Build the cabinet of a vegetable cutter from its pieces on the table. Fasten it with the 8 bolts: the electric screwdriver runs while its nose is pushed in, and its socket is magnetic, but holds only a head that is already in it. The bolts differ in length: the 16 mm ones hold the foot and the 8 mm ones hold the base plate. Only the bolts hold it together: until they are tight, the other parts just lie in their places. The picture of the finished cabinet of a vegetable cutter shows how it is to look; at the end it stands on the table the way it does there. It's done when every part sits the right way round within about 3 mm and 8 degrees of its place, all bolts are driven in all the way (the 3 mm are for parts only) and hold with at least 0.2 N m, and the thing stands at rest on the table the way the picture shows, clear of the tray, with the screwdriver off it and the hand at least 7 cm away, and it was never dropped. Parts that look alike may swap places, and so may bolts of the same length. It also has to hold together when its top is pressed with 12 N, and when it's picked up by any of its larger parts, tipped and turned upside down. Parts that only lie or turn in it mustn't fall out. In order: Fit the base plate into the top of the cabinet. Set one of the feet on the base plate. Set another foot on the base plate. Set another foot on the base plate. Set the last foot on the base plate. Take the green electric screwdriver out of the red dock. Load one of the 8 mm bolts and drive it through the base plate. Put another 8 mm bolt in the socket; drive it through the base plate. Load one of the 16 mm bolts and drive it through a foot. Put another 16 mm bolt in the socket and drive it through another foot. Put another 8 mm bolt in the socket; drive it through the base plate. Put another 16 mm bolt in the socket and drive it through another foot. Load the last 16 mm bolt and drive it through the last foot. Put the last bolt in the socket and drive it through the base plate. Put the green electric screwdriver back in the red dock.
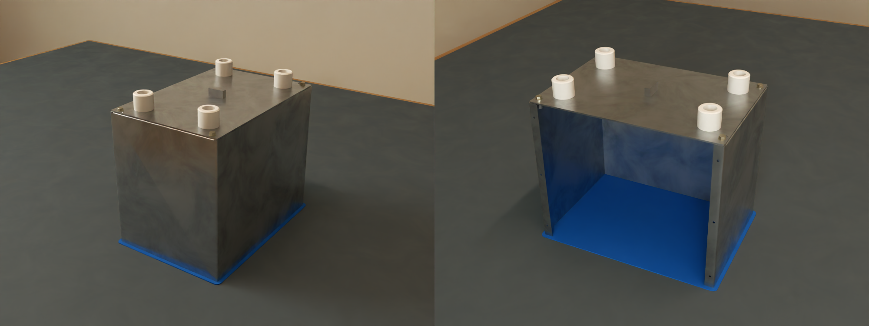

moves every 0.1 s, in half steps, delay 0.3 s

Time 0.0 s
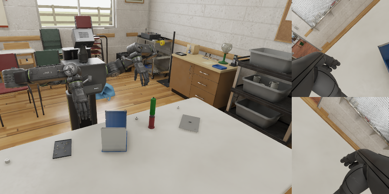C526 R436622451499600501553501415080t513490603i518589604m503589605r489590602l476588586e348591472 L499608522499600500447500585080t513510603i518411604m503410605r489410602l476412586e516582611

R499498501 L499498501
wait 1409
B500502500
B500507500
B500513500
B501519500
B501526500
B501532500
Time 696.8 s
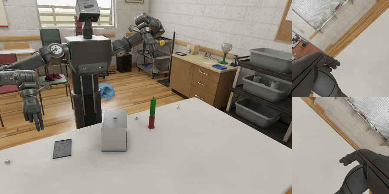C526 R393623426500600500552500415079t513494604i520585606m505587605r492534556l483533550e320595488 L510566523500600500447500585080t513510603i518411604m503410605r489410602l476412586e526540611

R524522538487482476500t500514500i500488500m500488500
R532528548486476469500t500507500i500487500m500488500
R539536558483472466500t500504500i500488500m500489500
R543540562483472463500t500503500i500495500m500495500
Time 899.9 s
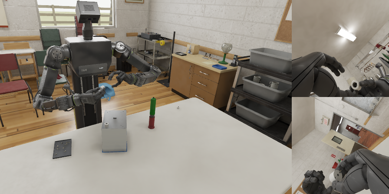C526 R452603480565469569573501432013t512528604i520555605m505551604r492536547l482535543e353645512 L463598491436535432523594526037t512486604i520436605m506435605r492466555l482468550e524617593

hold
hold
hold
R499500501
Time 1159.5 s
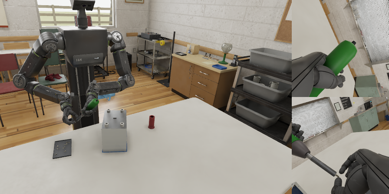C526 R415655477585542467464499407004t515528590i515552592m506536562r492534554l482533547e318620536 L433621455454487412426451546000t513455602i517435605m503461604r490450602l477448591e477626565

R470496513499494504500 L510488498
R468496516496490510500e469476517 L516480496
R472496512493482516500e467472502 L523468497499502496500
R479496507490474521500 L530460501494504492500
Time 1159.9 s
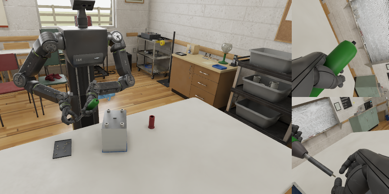C526 R413655478585542468465499406004t515528590i515552592m506536562r492534556l482533550e317620538 L433620455454487412426451546000t513455602i517435605m503461604r490450602l477448591e477625565

R487494504488468527500 L531454520489510483500
R490494502488466530500 L529454545481514476500
R490492499486464531500 L522454578477518469500
R490492499486464531500 L515458607474518466500
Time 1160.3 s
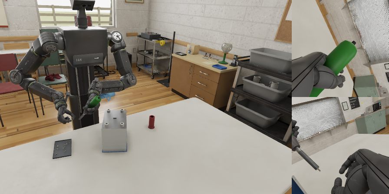C526 R408655479584547474473494404004t515528590i515552592m506536562r492534556l482533550e311615539 L436617454453487413426453547000t513455602i517435605m503461604r490450602l477448591e480624564

R489492497486462531500 L508462629476520468500
R489492497486462531500 L501470639474518469500
R489492497486462531500 L498476641476520471500
R489492494486464531500 L498482641474520469500
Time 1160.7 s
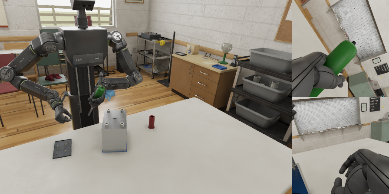C526 R406655479578562487498483402004t515528590i515552592m506536562r492534556l482533550e306608528 L440609467442485420424473559000t513455602i517435605m503461604r490450602l477448591e490622572

R491492494488464533500 L498490636474520469500
R490490493488464533500 L498498627473520468500
R490490493488464533500 L495512605474520469500
R489490494488464530500 L494524578477518472500
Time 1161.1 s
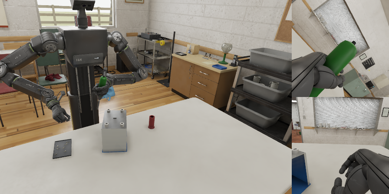C526 R404654479569573497519477405004t515528590i515552592m506536562r492534556l482533550e302598516 L440605487433486427427492568000t513455602i517435605m503461604r490450602l477448591e500621590

R489492492488464530500 L495532548484514479500
R489494492489462531500 L497536525491510486500
R489494492488462533500 L500530511
R489492492488462533500 L500520506
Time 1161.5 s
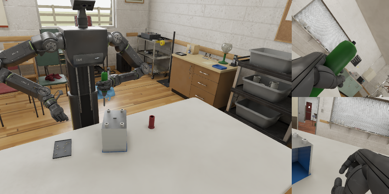C526 R402653478552585504545476414004t515528590i515552592m506536562r492534556l482533550e302588504 L439607507423489437436517575000t513455602i517435605m503461604r490450602l477448591e504617608

R490492493486464531500
R490492493486464531500
R490492493486462531500
R489492494486462531500
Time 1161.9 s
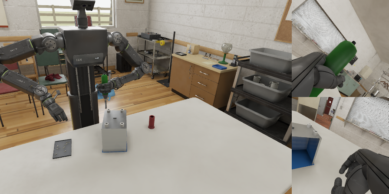C526 R400653476535594507566481427004t515528590i515552592m506536562r492534556l482533550e304580497 L439612508421490440439521577000t513455602i517435605m503461604r490450602l477448591e504616610

R487494493488462530500
R483496492489464528500
R480500486490470527500 L500498503499500499500
R476502482492476520500
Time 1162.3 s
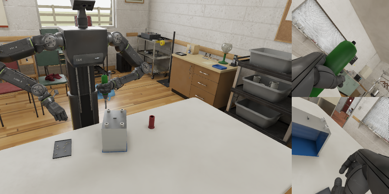C526 R398652474518598506581488442004t515528590i515552592m506536562r492534556l482533550e305576494 L439612509421490440439521577000t513455602i517435605m503461604r490450602l477448591e504616610

R477506483494484514500
R482506487
hold
hold
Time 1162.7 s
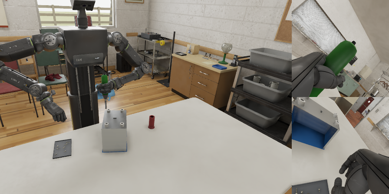C526 R394652471502600501591499459004t515528590i515552592m506536562r492534556l482533550e306574492 L439612509421490440439522576000t513455602i517435605m503461604r490450602l477448591e504616610

hold
hold
hold
hold
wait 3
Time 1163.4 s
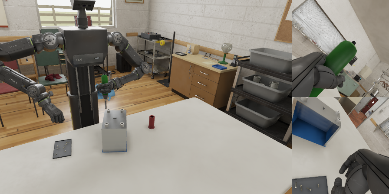C526 R392653470500600501592501461004t515528590i515552592m506536562r492534556l482533550e306573492 L439612509421490440439522576000t513455602i517435605m503461604r490450602l477448591e504616610

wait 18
L501500504
hold
L501504504
L501506504
L500508503
L500506503
L500504503
L500502503
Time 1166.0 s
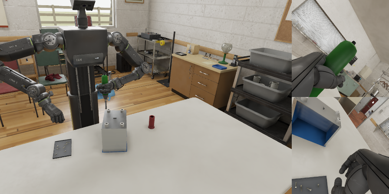C526 R392653470500600501592501461004t515528590i515552592m506536562r492534556l482533550e306573492 L439613509421490440439522576000t513455602i517435605m503461604r490450602l477448591e504616610

L500502503
hold
hold
hold
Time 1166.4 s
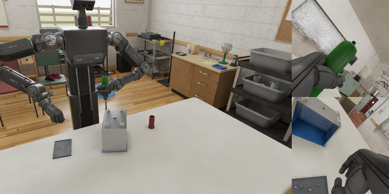C526 R392653470500600501592501461004t515528590i515552592m506536562r492534556l482533550e306573492 L439614509421490440439522576000t513455602i517435605m503461604r490450602l477448591e504616610

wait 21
L500500503
L500502503
L500506503
L500508503
L500510503
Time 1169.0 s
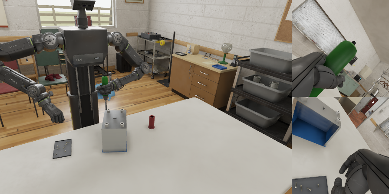C526 R392653470500600501592501461004t515528590i515552592m506536562r492534556l482533550e306573492 L439614509421490440439522576000t513455602i517435605m503461604r490450602l477448591e504616610

L500510503
L501510501t500475486
hold
hold
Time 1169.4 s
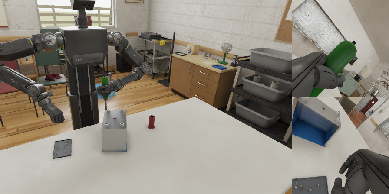C526 R392653470500600501592501461004t515528590i515552592m506536562r492534556l482533550e306573492 L439616509421490440439522576000t514455602i517435605m503461604r490450602l477448591e504616610

L501504501
hold
hold
L501504501
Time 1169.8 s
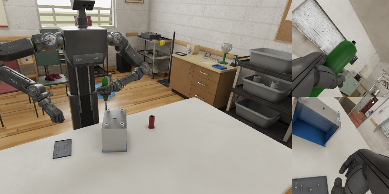C526 R392653470500600501592501461004t515528590i515552592m506536562r492534556l482533550e306573492 L439616509421491440439522577000t513455602i517435605m503461604r490450602l477448591e504616610

hold
hold
L500504503
hold
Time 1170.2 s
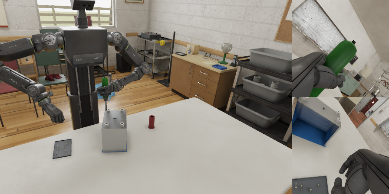C526 R392653470500600501592501461004t515528590i515552592m506536562r492534556l482533550e306573492 L439616508421491440439522577000t514455602i517435605m503461604r490450602l477448591e504616610

hold
L500504503
hold
L501504504
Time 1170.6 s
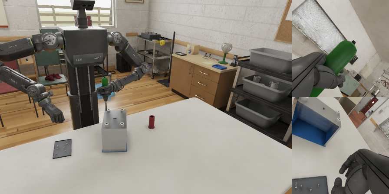C526 R392653470500600501592501461004t515528590i515552592m506536562r492534556l482533550e306573492 L439617508421491440439522577000t514455602i517435605m503461604r490450602l477448591e504616610

hold
hold
L500504503
hold
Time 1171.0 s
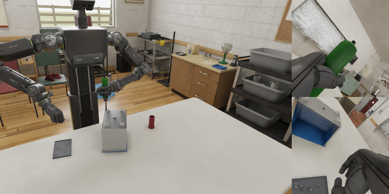C526 R392653470500600501592501461004t515528590i515552592m506536562r492534556l482533550e306573492 L439617509421491440439522577000t514455602i517435605m503461604r490450602l477448591e504616610

hold
L501504501
hold
hold
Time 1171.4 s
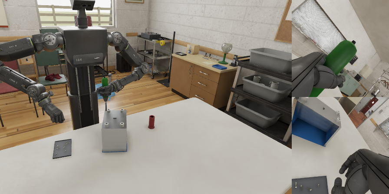C526 R392653470500600501592501461004t515528590i515552592m506536562r492534556l482533550e306573492 L439617509421491440439522577000t513455602i517435605m503461604r490450602l477448591e504616610

hold
hold
hold
hold
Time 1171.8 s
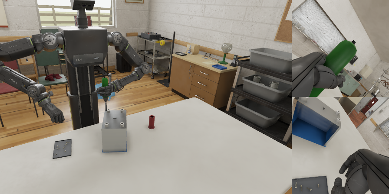C526 R392653470500600501592501461004t515528590i515552592m506536562r492534556l482533550e306573492 L439617509421491440439522577000t514455602i517435605m503461604r490450602l477448591e504616610

hold
hold
hold
hold
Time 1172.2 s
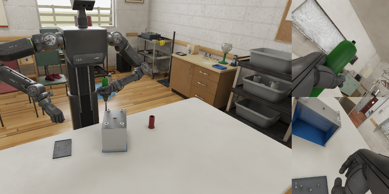C526 R392653470500600501592501461004t515528590i515552592m506536562r492534556l482533550e306573492 L439617509421491440439522576000t514455602i517435605m503462604r490450602l477448591e504616610

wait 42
R500502500t499494501i499506500
R500506500500504503500t499488501i499511500 L501500504
R500518503501510504500t498484501i498516499 L501496504
R500536506503520506500t498485504i498517505 L500490503
R503562508506530508500t499484509i499518511 L500480503
R503586511507538510500t500486512i500511512 L499468501
R502604513509544511500 L500454500
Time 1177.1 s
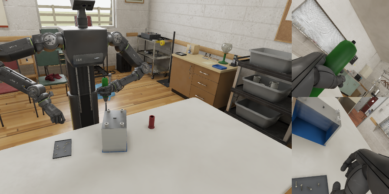C526 R392654470499600501592502460019t514517591i514562592m506536562r492534556l482533550e306574492 L439617509421491440439522577000t514455602i517435605m503462604r490450602l477448591e504616610

R499612516507546513500i500502502 L499442501e508492497
R497608517507546513500 L499444501
R497596514507542513500 L499454501
R499576510507534510500 L500470503
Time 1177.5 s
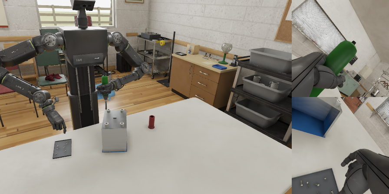C526 R392667471494600506582508443046t513499603i513579604m506536562r492534556l482533550e310585492 L439613508421490440439521577000t513455602i517435605m503462604r490450602l477448591e504616611

R499554507504524507500
R499532504501514504500
R497516503
hold
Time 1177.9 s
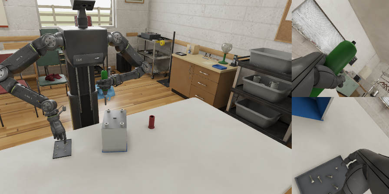C526 R391684473490599513565516426047t513499604i512581604m506536562r492534556l482533550e315598495 L439605508421490440439521577000t513455602i517435605m503462604r490450602l477448591e505615610

R499502501
hold
hold
hold
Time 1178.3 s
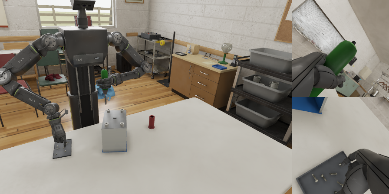C526 R391688474489598515560518422047t513499604i512581604m506536562r492534556l482533550e317602497 L439604508421490440439522576000t513455602i517435605m503462604r490450602l477448591e505615610

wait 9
R500502503
R500508503
R499516504e507506499
R499524504
R501524501
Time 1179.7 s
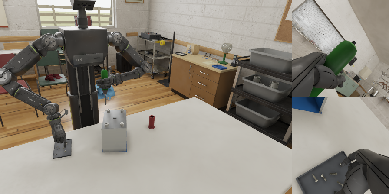C526 R391688474489598514560518422047t513499604i512581604m506536562r492534556l482533550e317602497 L439604508421490440439522576000t513455602i517435605m503462604r490450602l477448591e505615610

R501520501
R503510497
R504504493
R506496491
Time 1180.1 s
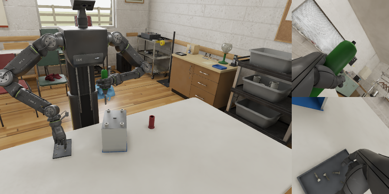C526 R391692474489598514560518422047t513499604i512581604m506536562r492534556l482533550e319603497 L439604508421490440439522576000t513455602i517435605m503462604r490450602l477448591e505615610

R504488493
R503476497
R501468499
R500464500
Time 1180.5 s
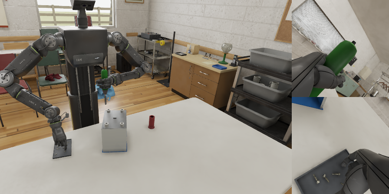C526 R392693472489598514560518422047t513499604i512581604m506536562r492534556l482533550e320604497 L439604508421490440439522576000t513455602i517435605m503462604r490450602l477448591e505615610

R499468501
R499478501
R499488501
hold
